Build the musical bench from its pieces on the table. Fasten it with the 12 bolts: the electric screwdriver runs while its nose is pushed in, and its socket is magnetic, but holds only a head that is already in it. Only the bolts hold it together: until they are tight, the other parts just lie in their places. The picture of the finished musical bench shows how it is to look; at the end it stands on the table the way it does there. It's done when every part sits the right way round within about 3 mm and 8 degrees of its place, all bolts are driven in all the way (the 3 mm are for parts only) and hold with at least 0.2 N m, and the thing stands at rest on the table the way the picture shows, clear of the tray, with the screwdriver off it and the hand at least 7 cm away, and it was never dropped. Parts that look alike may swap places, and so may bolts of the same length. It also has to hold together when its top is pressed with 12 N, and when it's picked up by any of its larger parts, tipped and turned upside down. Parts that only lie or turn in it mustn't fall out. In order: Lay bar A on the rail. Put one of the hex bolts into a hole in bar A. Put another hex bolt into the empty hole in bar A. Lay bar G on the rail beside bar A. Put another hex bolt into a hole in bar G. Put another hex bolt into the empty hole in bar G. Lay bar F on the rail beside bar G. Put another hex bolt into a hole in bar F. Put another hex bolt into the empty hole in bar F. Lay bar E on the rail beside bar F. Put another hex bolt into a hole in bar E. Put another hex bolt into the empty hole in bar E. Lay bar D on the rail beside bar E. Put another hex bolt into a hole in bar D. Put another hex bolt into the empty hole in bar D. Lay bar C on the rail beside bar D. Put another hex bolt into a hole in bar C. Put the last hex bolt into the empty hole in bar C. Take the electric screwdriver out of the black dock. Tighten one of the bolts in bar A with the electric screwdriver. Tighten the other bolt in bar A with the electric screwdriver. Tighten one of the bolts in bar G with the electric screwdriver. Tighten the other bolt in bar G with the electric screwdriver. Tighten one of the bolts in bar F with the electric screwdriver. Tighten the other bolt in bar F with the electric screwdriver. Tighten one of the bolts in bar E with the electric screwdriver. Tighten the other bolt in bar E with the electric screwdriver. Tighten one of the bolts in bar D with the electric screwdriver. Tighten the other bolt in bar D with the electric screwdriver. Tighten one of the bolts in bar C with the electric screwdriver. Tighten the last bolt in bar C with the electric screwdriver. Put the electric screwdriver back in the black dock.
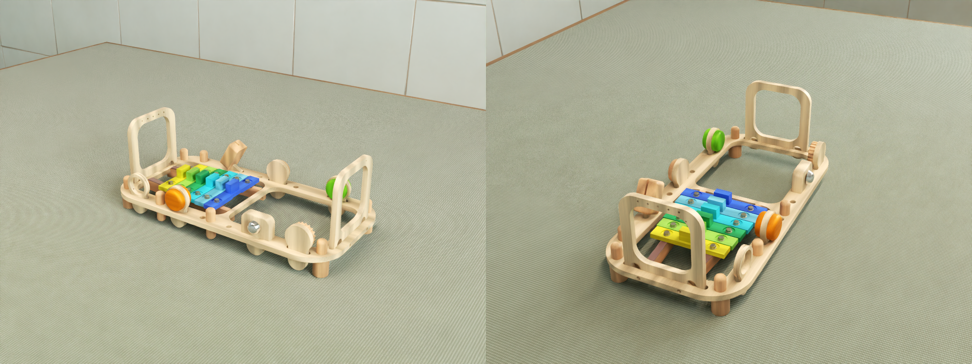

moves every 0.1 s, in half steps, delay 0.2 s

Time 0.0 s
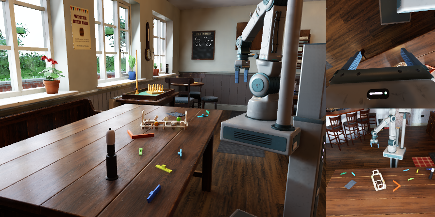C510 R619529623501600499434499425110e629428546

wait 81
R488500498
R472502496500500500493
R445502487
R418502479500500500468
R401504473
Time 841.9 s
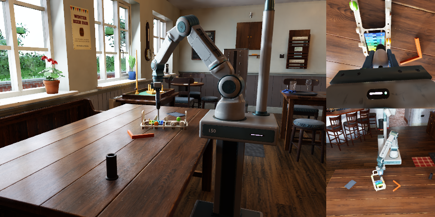C510 R493563644501600500496500400034e533452584

hold
hold
hold
hold
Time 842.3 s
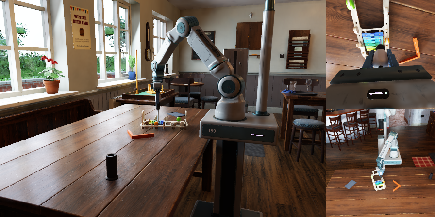C510 R493564644501600499496499400034e532452585

hold
hold
hold
hold
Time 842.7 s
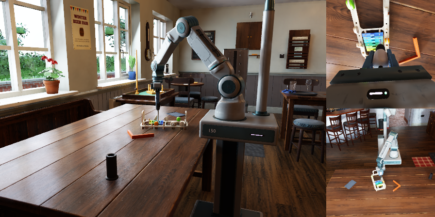C510 R493564643501600499496499400034e533452585

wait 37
R502500501
R506502502
R507504503
R509506505
R507506505
R506504502
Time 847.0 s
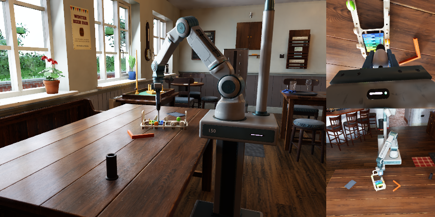C510 R493565644501600499496499400034e533452585

R504502501
R502502501
R500502500
R500504500
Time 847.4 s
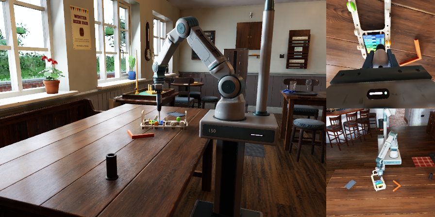C510 R495566645501600499496499400034e533452586

R501506498
R501508498
hold
R501508498
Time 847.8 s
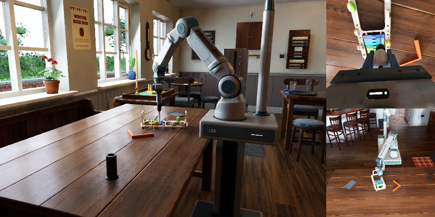C510 R495566645501600499496499400034e533452586

hold
R503508499
R502508501
R501506498
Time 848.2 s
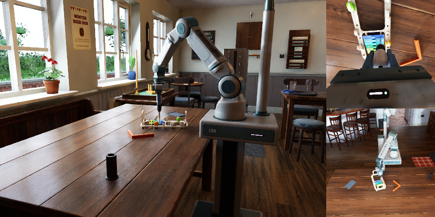C510 R495567644501600499496499400034e532453586

R501508498
hold
R500508500
hold
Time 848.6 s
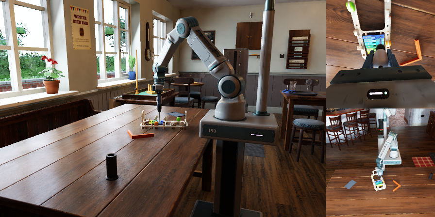C510 R495567644501600499496499400034e532453586

R500508500
hold
hold
hold
